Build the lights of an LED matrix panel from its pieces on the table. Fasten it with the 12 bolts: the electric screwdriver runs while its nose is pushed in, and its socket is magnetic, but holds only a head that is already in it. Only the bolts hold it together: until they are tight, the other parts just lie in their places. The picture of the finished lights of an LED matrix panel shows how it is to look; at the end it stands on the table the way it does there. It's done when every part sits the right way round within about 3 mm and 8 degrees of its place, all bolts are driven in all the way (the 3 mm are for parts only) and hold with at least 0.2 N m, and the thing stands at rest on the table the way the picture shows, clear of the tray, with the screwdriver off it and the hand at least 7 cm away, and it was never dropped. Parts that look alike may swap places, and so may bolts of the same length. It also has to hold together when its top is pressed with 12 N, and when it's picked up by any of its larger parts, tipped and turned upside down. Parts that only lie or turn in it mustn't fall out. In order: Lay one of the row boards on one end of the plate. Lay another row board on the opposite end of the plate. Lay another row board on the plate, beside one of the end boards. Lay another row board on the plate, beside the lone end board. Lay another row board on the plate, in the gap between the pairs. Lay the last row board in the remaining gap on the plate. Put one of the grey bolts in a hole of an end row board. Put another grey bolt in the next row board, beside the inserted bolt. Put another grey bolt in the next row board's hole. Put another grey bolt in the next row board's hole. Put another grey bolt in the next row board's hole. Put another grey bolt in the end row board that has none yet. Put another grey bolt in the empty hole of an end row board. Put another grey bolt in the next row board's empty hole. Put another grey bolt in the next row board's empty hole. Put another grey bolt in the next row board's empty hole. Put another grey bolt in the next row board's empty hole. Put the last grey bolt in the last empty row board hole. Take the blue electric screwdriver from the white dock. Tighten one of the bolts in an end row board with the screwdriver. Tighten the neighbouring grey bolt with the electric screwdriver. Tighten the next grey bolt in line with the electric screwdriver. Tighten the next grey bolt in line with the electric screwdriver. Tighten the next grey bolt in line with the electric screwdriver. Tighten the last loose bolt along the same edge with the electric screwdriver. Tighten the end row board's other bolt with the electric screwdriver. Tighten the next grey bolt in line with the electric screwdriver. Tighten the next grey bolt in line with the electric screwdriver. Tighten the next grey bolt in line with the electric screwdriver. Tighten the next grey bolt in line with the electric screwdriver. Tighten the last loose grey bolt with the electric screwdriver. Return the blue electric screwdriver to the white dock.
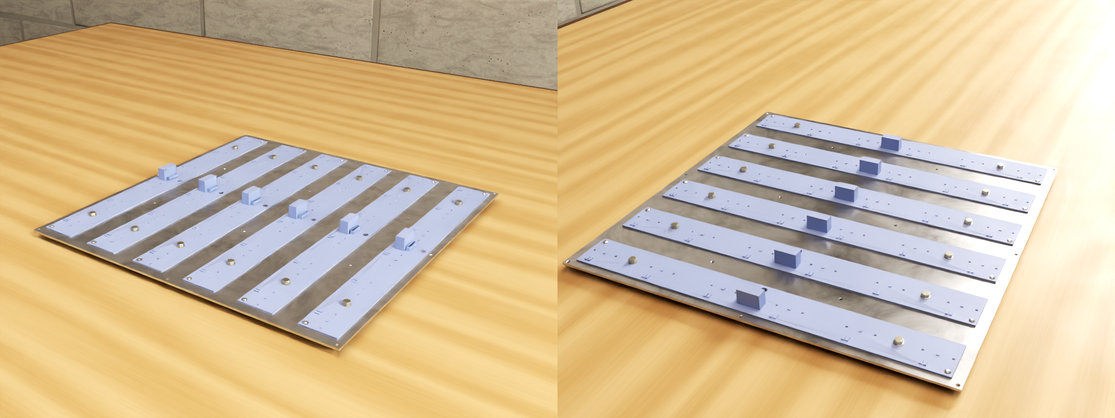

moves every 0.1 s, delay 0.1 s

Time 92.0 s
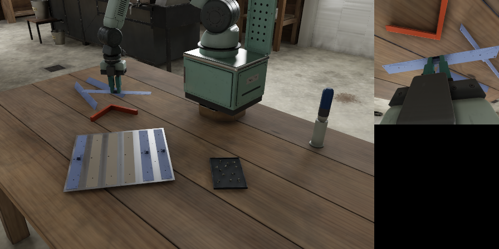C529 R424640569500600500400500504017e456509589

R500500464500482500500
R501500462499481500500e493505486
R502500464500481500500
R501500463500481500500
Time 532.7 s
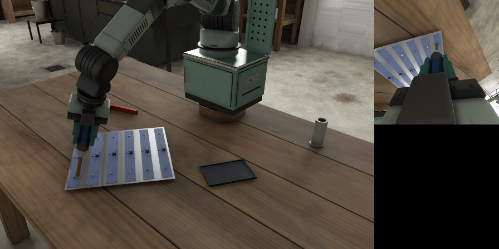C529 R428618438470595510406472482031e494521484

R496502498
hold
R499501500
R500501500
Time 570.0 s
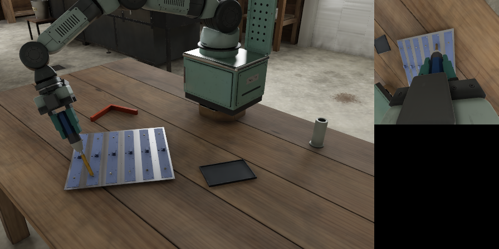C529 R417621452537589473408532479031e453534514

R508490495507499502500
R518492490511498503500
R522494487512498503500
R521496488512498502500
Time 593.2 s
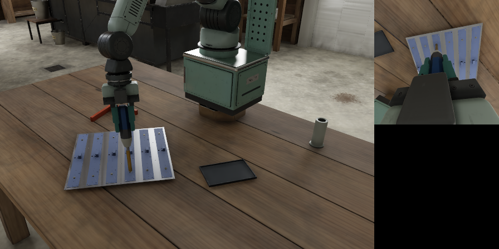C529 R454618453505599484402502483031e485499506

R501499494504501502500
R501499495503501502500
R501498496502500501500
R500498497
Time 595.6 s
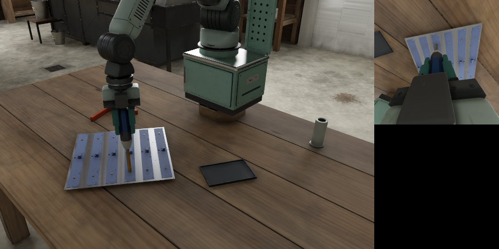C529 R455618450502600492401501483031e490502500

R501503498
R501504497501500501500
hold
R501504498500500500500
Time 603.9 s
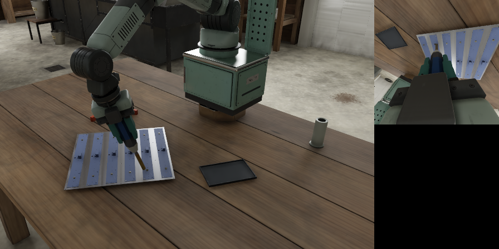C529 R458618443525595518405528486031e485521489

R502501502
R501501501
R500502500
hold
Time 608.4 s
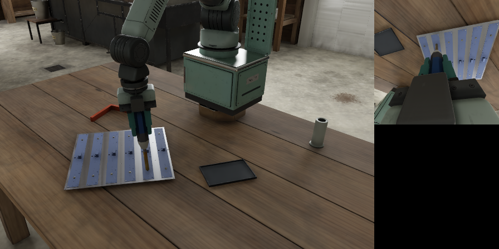C529 R467618449506600501402506484031e496502496

R502501502499500502500
R501502502
R501503502500500501500
R502504502499500502500
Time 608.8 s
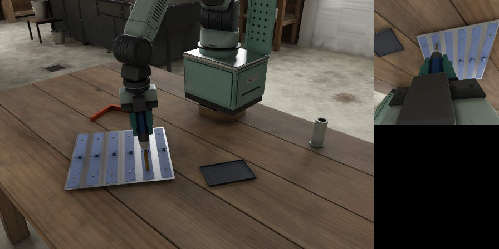C529 R467618450504600500401504484031e497501496

R502504502
R502504501500500501500
R502504501500500501500
R502503501499500501500
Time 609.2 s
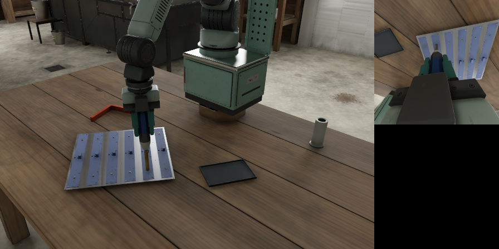C529 R468619450502600499401502483031e498500496

R501503502499500501500
R502503501
hold
hold
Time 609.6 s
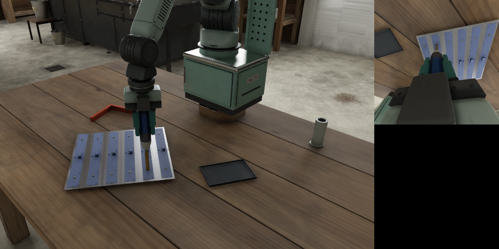C529 R469619450500600498401500483031e499500497

R500504501500500500500
hold
hold
hold
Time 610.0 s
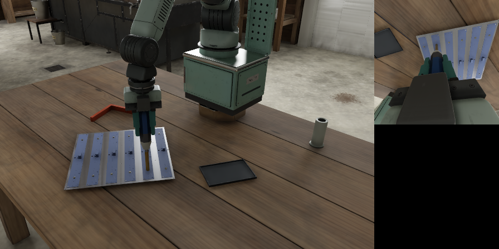C529 R469619450500600498401500483031e499500497

hold
R500504500
hold
R500504501
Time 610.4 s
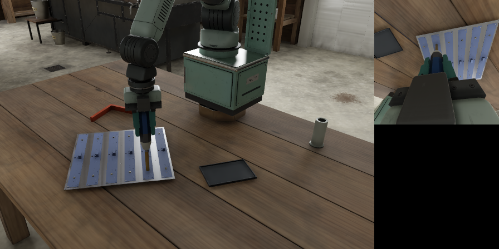C529 R469619450500600498401500483031e499500496

hold
hold
hold
hold
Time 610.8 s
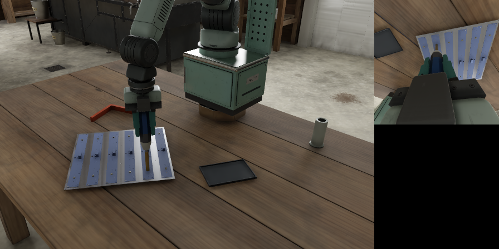C529 R469619450500600498401500483031e499500496

hold
R500504500
hold
R500504500
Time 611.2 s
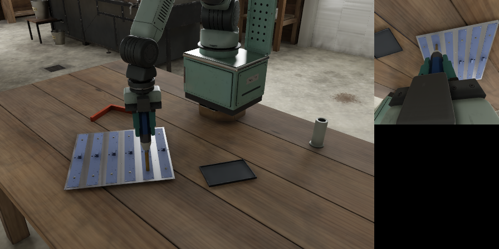C529 R469619450501600498401500483031e499500496

R500504501
hold
hold
hold
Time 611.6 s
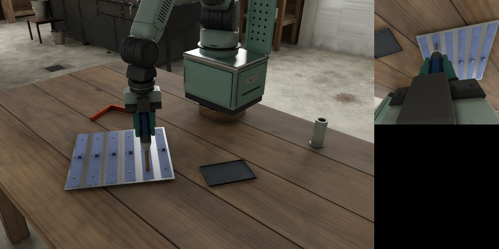C529 R469620450501600498401500483031e499500496

hold
hold
hold
hold
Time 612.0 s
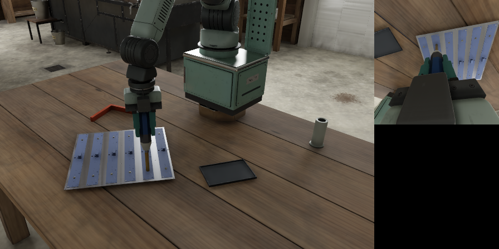C529 R469620450500600498402500482031e499500496

hold
hold
R501503500
R502500500501500502500
R505498499501500503500
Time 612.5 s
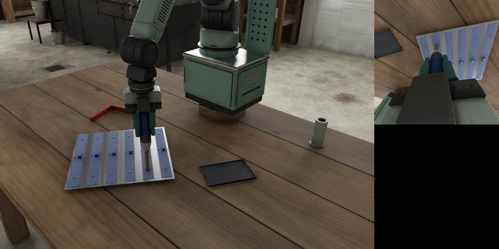C529 R469619450500600498401500483031e500500496

R509499499502500507500
R514501498503500511500e537500488
R516502497504500512500
R517502496504500513500
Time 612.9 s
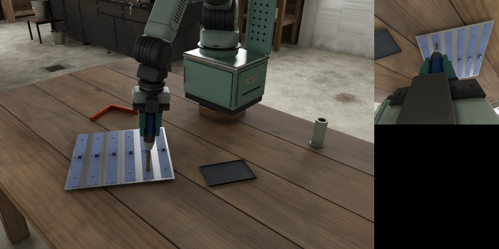C529 R472619449488599500402489483031e510499493

R518503496504500514500
R517504496504500513500
R515504496503500512500
R512503497503500510500
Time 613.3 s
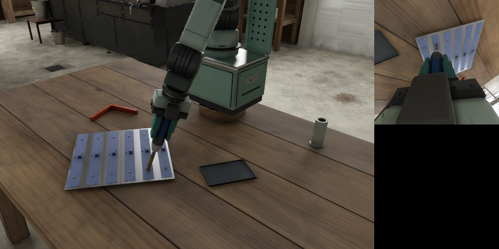C529 R480621448466594506407468481031e532504487

R508501497502500507500
R505498498
R503494499500501499500
R504491498501501497500
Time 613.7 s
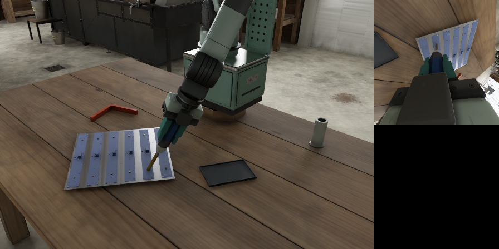C529 R483621447457590509411459481031e542508485

R504491497503501493500
R505493495505501489500e479496499
R506494494506502489500
R505496495506502491500
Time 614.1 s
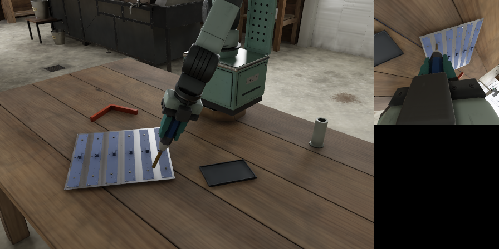C529 R485618445468594515406472480031e535506485

R503498497504501493500
R502500498502501496500
hold
hold
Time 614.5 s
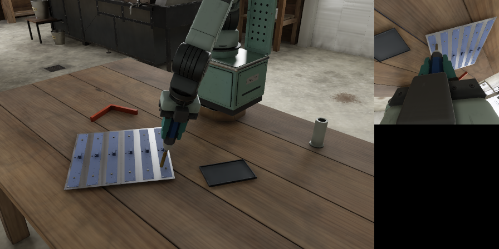C529 R487617444477595520404481481031e531507485

hold
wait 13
R501500500501500499500
R502500500502500498500
R503501499502500498500
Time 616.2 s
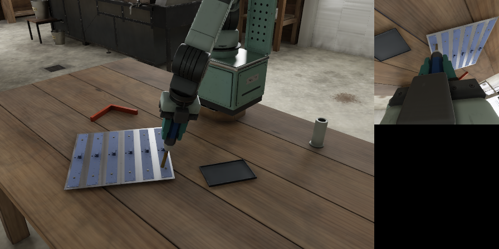C529 R487618444478595521404482481031e531508484

R504501499502501497500
R503501500
R501502500501500499500
R500502500
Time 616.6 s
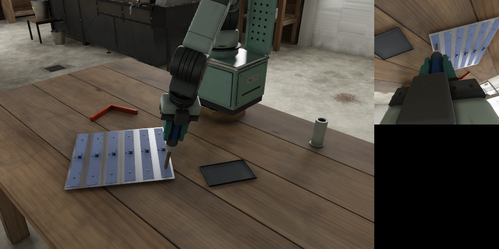C529 R488619444481595524403486481031e529509483

R500501500
R500500500
R500500500
R500500499
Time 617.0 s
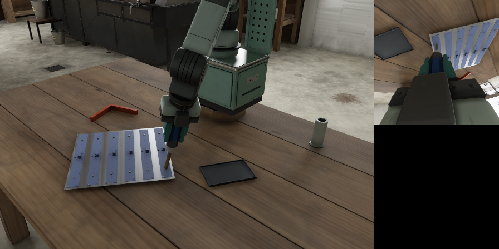C529 R488619444481595524403486481031e529509483

hold
hold
R501500499
R500499500499500499500
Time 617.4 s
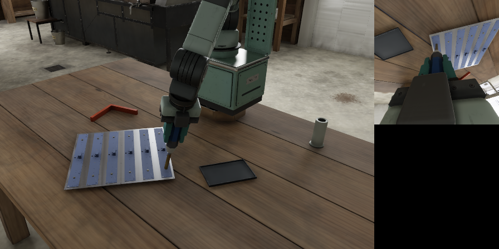C529 R488620443481595524403486481031e529510483

R499498502497500498500
R497498504495500497500
R497497504495500497500
R497497504496500497500
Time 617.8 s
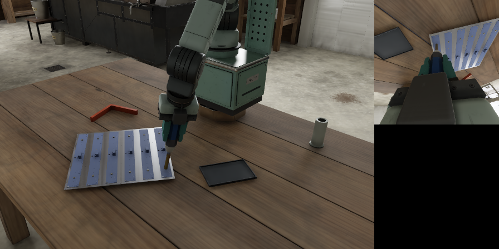C529 R487619445484597520402487482031e527508484

R497497504496500497500
R497498505496500497500
R497498504496500497500
R497498504496500497500
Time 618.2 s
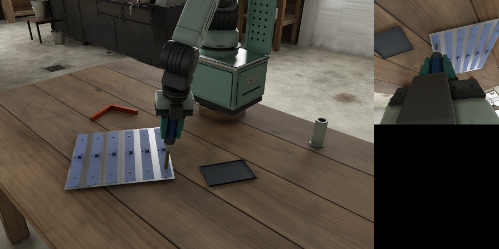C529 R486618447489598514402491483031e523503488

R497498505496500497500
R496498505496500497500
R496498504496500497500
R496498504496500497500
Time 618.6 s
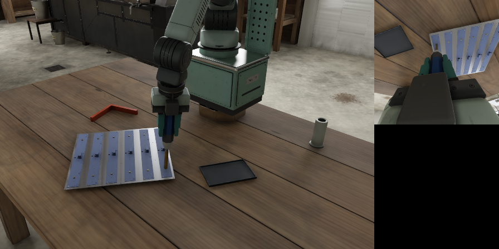C529 R484618449492599509402494483031e519500490

R497498504497500498500
R498499504497500498500
R498499503
R499498501499500499500
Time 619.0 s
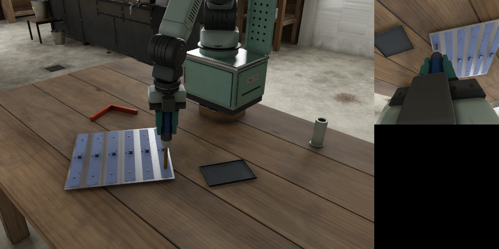C529 R483618451496600504401497483031e515498493

hold
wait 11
R500500501
R500500502499500499500
R499501502
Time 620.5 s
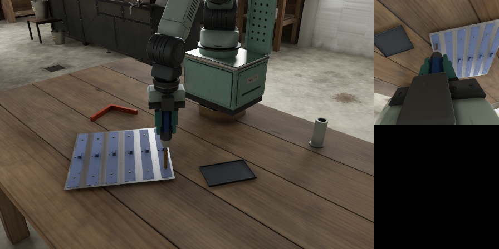C529 R483618451496600503401497483031e514497494

R499501502499500499500
R499502502499500499500
R499503502499500499500
R499503502499500499500
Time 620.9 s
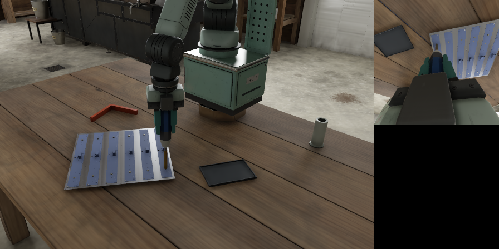C529 R483618451498600501401498483031e512497495

R499504503499500499500
R498504502499500499500
R498503502499500499500
hold
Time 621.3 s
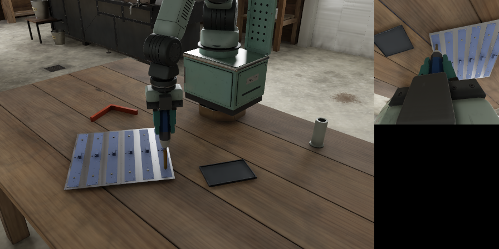C529 R482619452500600499401500483031e510496496

R500503501499500500500
R499504501
hold
R500503501
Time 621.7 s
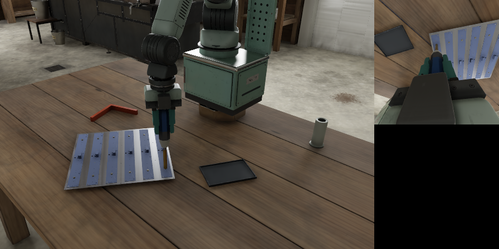C529 R482619453501600498401500483031e509496496

hold
R500503500
hold
hold
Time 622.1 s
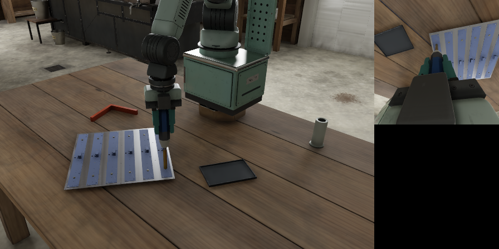C529 R482619453500600498401500483031e509496496

hold
R500504501
hold
hold
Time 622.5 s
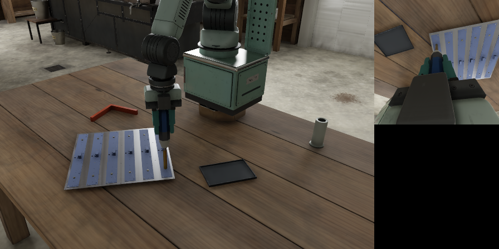C529 R482619453500600497401500483031e509496496

R500504500
hold
hold
hold
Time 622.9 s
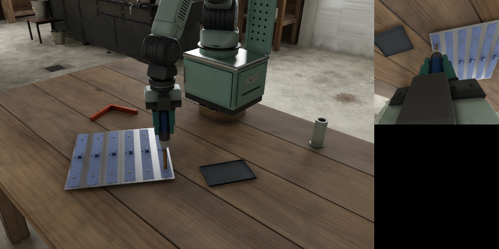C529 R482619453500600498401500483031e509496496

hold
hold
R500504500
hold
